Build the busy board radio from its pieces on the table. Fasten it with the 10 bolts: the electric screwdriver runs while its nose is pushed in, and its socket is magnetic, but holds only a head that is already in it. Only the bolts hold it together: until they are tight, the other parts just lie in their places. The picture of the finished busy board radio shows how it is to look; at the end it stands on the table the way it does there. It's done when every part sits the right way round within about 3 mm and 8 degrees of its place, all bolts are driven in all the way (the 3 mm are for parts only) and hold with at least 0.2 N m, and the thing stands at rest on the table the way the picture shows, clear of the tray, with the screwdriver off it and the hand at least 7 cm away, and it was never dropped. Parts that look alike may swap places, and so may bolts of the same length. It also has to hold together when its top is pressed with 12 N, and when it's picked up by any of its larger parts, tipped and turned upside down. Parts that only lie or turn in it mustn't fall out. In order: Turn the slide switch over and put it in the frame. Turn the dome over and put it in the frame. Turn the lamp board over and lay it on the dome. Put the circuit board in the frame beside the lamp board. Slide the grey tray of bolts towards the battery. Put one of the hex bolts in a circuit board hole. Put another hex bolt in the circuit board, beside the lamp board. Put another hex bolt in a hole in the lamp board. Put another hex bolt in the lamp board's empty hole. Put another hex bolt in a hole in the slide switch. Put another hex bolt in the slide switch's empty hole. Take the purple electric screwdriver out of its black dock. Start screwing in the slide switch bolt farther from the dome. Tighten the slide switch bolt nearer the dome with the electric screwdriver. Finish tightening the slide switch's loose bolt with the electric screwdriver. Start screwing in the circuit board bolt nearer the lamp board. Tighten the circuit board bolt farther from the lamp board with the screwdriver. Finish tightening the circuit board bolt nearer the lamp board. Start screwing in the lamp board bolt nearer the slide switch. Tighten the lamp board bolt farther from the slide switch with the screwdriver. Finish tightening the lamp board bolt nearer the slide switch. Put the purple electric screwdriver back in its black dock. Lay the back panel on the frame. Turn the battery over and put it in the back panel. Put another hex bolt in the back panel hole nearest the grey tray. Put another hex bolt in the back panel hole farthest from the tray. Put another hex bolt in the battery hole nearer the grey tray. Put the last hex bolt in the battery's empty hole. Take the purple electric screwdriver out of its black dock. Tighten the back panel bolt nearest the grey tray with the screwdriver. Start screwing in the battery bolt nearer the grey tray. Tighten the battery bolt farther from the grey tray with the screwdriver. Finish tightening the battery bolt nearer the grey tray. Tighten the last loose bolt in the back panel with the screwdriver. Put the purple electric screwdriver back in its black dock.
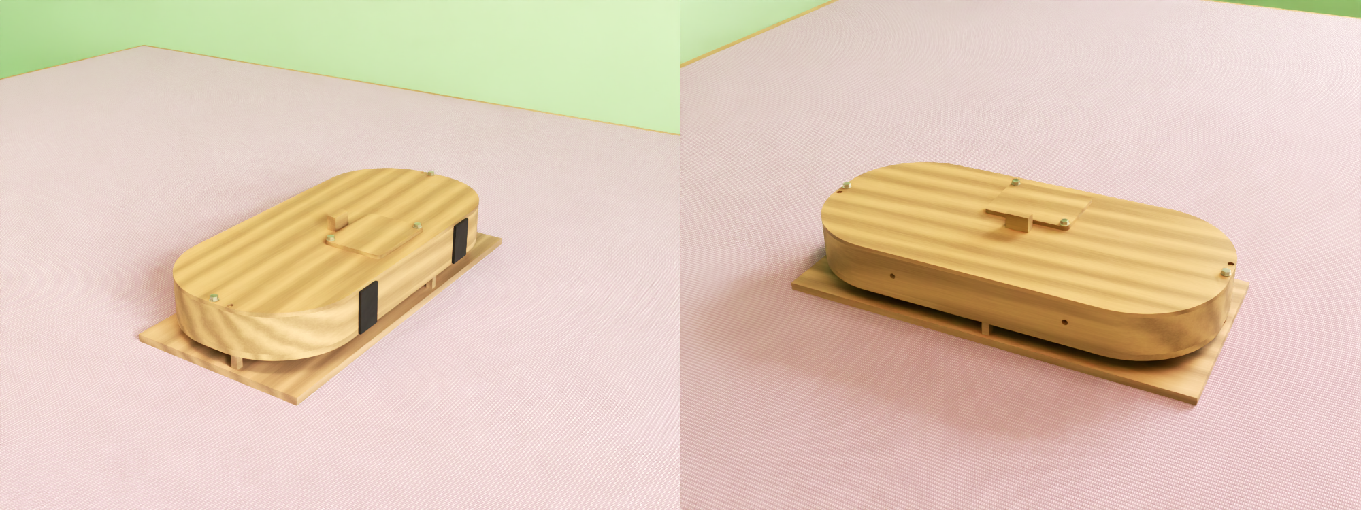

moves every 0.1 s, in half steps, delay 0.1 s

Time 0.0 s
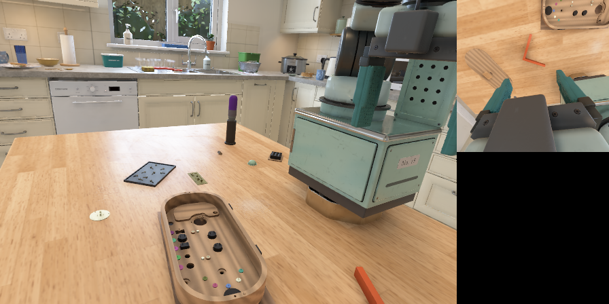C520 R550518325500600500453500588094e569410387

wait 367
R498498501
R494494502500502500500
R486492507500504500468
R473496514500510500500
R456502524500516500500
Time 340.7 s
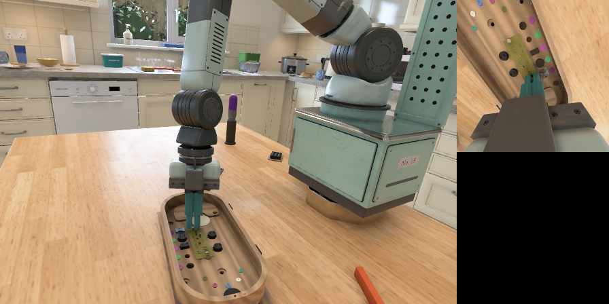C520 R488583368501598481400500493005e502449404

R500504500
hold
R502502499
hold
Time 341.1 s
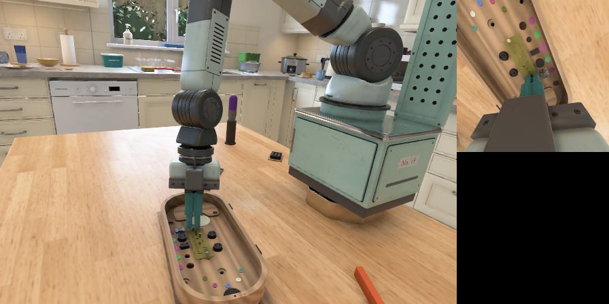C520 R488583368501598481400500493005e502449404

R502504499
hold
R501504502
hold
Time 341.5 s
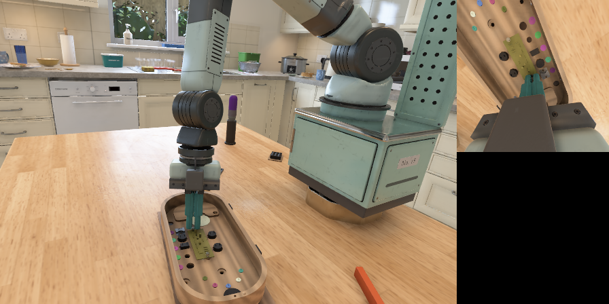C520 R488583368501598481400499493005e502449404

hold
R499504503
R499502503
hold
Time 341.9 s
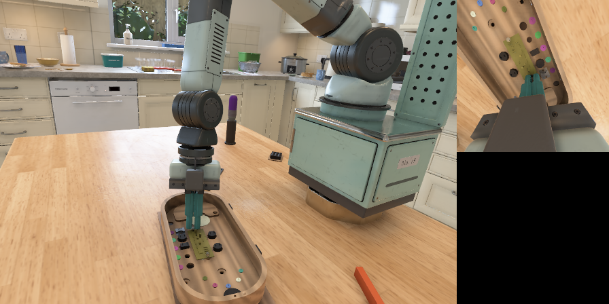C520 R488583368501598481400500493005e501449404

R498504501
hold
R501504502
hold
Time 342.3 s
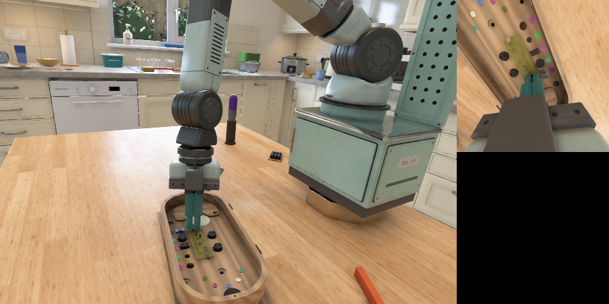C520 R488583368501598481400500493005e501449405

R501502502
hold
hold
hold
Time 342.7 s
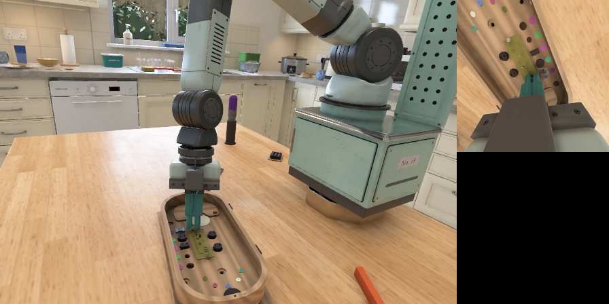C520 R488583368501598481400499493005e501449404

hold
hold
hold
hold
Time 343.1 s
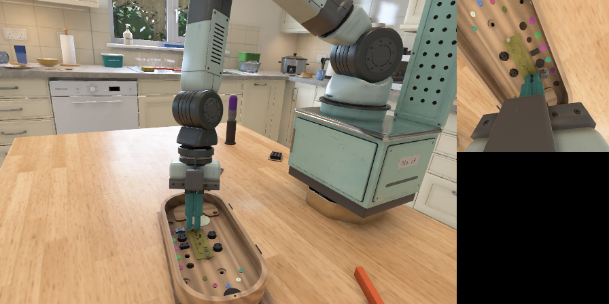C520 R488583368501598481400499493005e501449404

hold
hold
hold
hold
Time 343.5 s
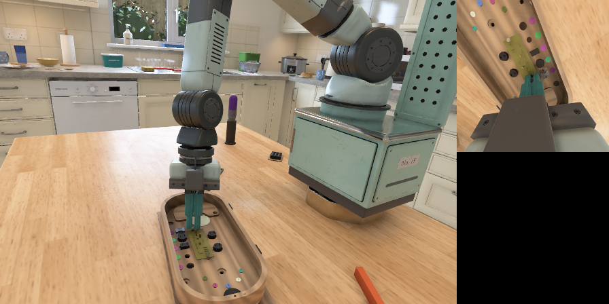C520 R488583368501598481400499493005e501449404

hold
hold
hold
hold
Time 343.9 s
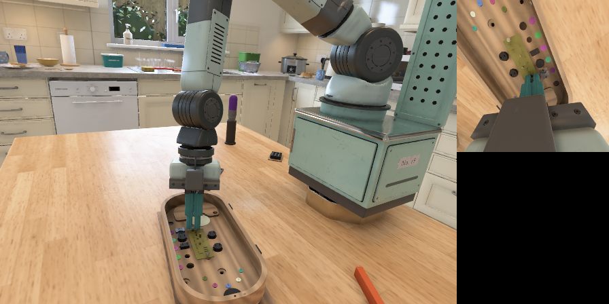C520 R488583368501598481400499493005e501449404

hold
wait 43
R501502502502500499490
hold
R501500502500500500514
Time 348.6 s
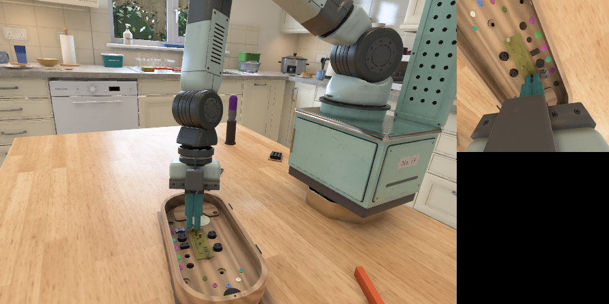C520 R488583368501598481400500493005e502449404

R501500502500500500503
hold
hold
R498498501500500500495
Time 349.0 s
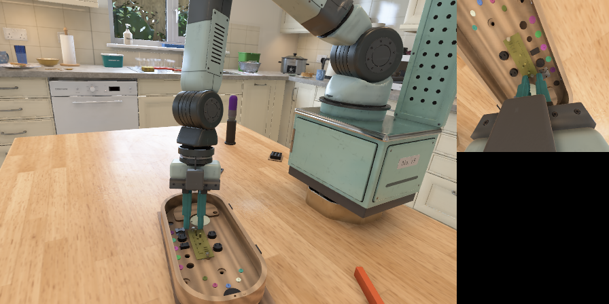C520 R488583369501598481400500493009e502449404

hold
hold
hold
R500498500
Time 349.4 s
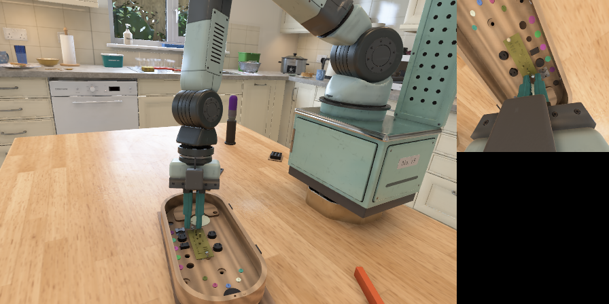C520 R488583369501598481400500493011e502449405

R500494500
R502488499
R502474499
R503458501
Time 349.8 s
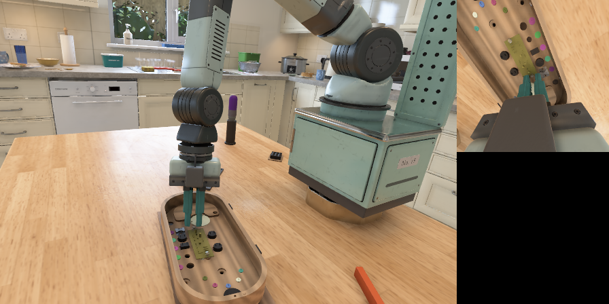C520 R488581369501598481400499493011e502448405

R501444508503502497500
R500440517508506493517
R501446538517516488500
R503456561525526481500
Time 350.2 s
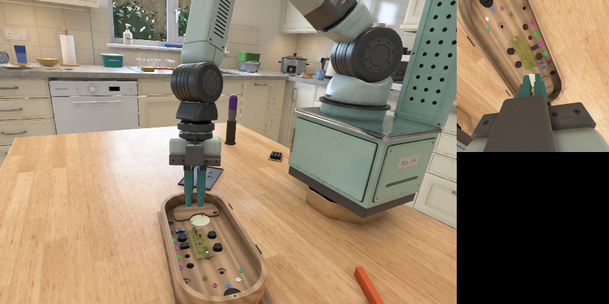C520 R488570371503599485400503496011e507440410

R505474585535538473500e505490515
R507488604544546467500
R509500616550550463500
R511506619552550462500
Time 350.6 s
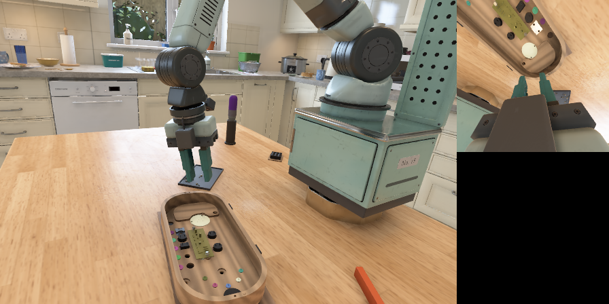C520 R489565389522597507406519527028e509437413

R511514619555548463500
R511520619556548465500
R509522614556546465500
R507522610556544465500
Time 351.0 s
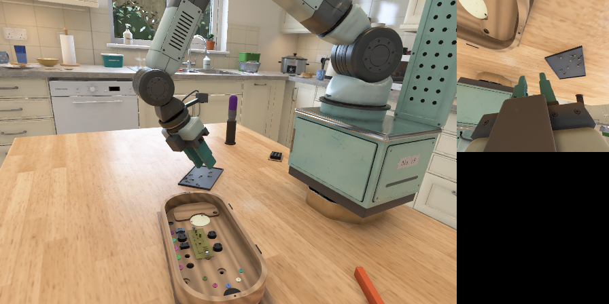C520 R492568414552580528428523566028e501448411

R507524602554538468500
R508528595551534469500
R507534574542526474500
R506540557534520482500
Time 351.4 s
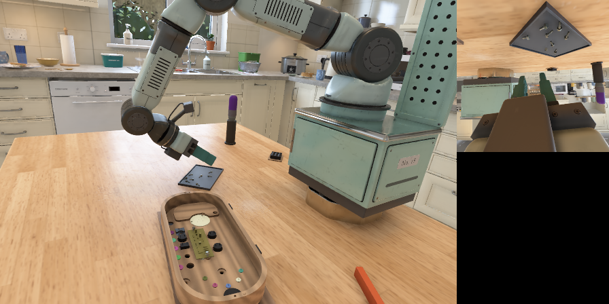C520 R493573434577553536454508588028e492469412

R503542533518510491500
R500540519509504495500
R499530509
R499520503
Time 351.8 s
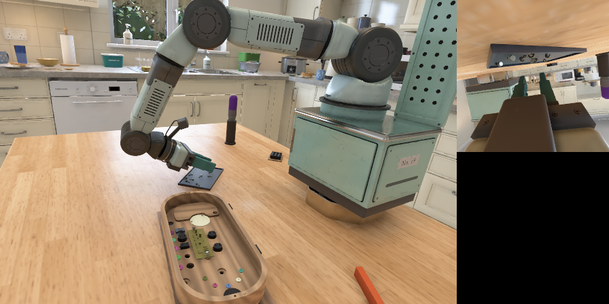C520 R493581440583543536460500592028e488486414

hold
R500504500
hold
hold
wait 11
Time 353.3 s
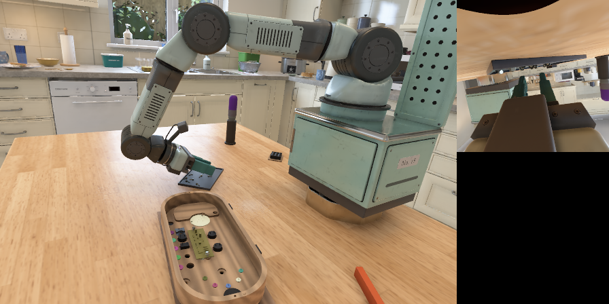C520 R493583441583543536460500592028e488488414

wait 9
R500500500500502500483
R497504499
R496506499500502500500
R494510500500502500500
R496510501500504500500
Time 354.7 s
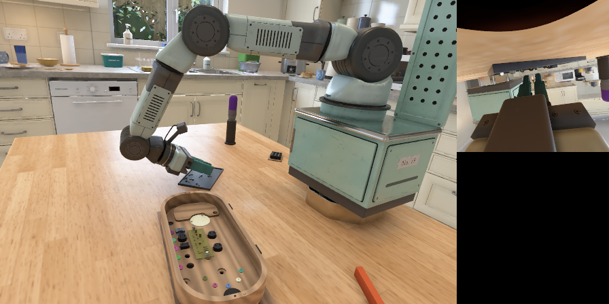C520 R493584441583543535461500592011e488489415

R498508501
R498504501
hold
R500502500
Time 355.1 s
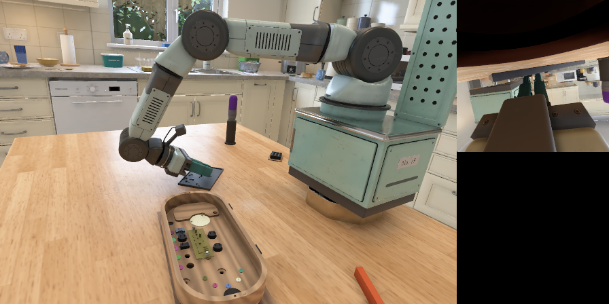C520 R492585441584543534463500593011e487492416

hold
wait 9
R503502501
hold
R500504500
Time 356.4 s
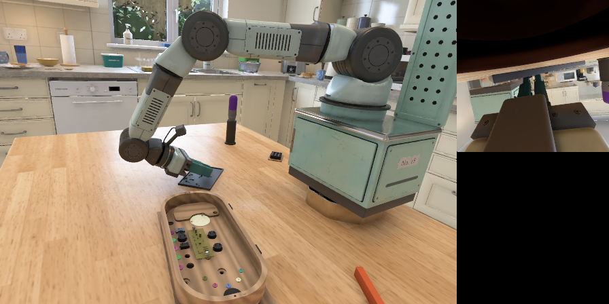C520 R492585441584543534463500593011e487492416

hold
R500504500
R500504500
R500504500
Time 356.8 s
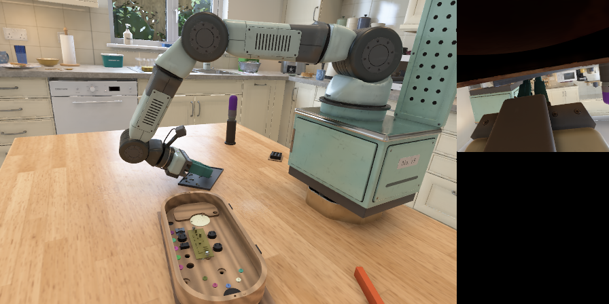C520 R492586441584543534463500593011e487492416

R500504500
hold
R498504501
R500500500
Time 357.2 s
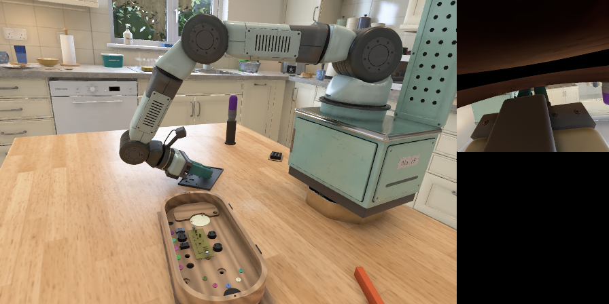C520 R492587441584543534463500593011e487493416

hold
hold
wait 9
R500500500500500500497
hold
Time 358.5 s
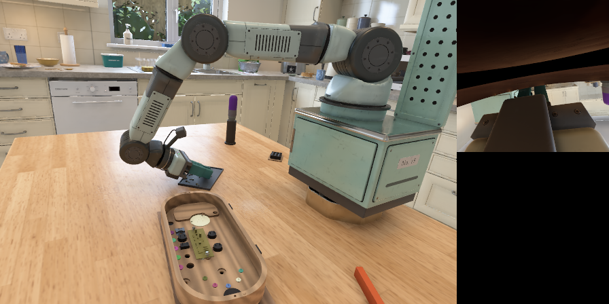C520 R492587441584543534463500593011e487493416

hold
R500500500500500500497
hold
hold
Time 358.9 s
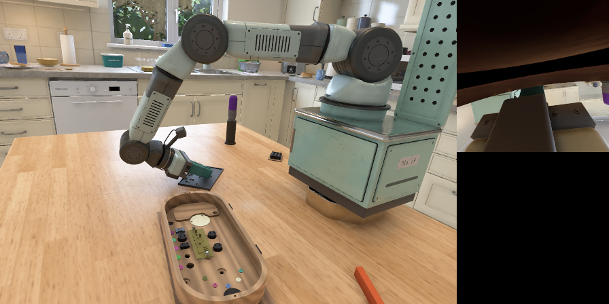C520 R492587441584543534463500593005e487493416

hold
hold
R500500500500500500505
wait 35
R498492501
R498482501
R499468496503502503500
R501458491507504508500
R501452478514508521500
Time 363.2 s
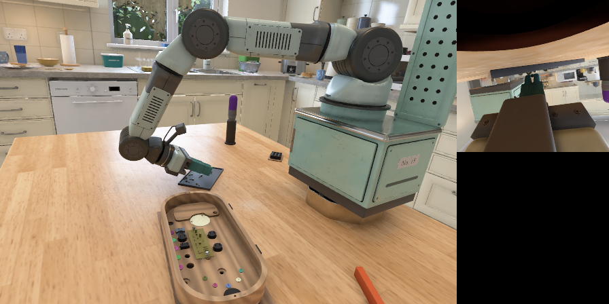C520 R492583441584543534463499593005e488489415

R502452465520514531500
R502456451528522543500
R499466443533530552500
R498472435536536559500
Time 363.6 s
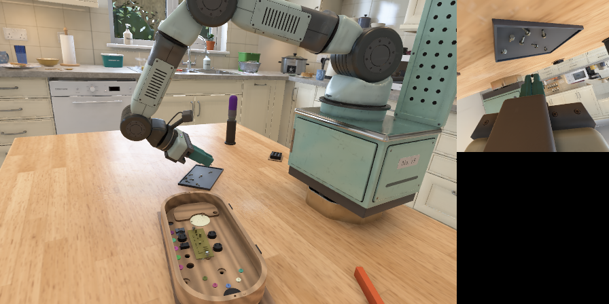C520 R493574434576555533474479594005e491472409

R497476431532542561500
R498480429528548560500
R499482430525552559500
R499484430520556557500
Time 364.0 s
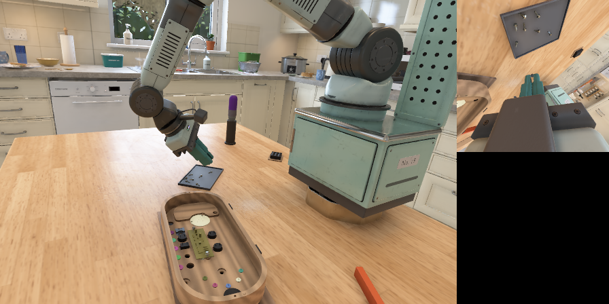C520 R492569420557577529516455588005e500454397

R499486430516560556500
R499488430508564552500
R498492429503564550500
R497498427500568547500
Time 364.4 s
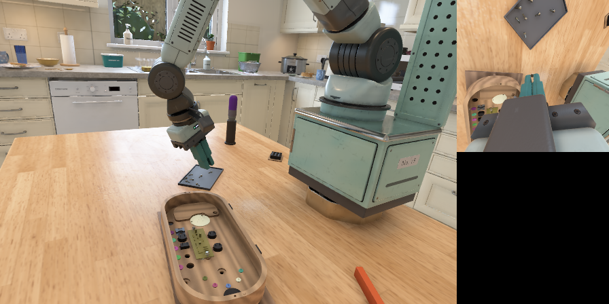C520 R492566406534592520566462565005e512441388

R500506430496566542500
R500514434492560537500
R498520446492550531500
R498526458493536522500
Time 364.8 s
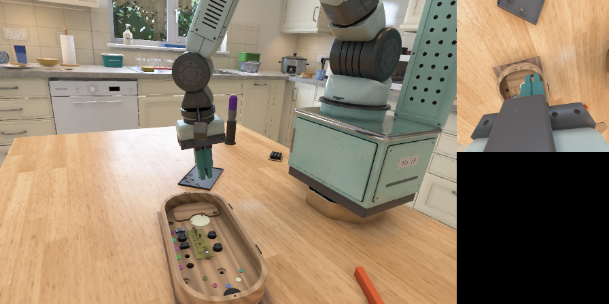C520 R492567391510599507596488526005e521435383

R500528470494524513500
R500526483496512506500
R499520492
R499510496
